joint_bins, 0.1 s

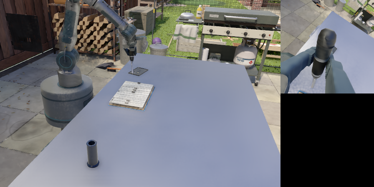R joints -15 6 125 54 54 56, 395 270 173, -5 67 -74, 97 20 12, 26. Torso joints 6. Base. Camera 831 -1270 668, -21 87 -45, 97 26 4

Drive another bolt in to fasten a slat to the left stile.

143 128 129 129 140 120 0 128 128 128 128
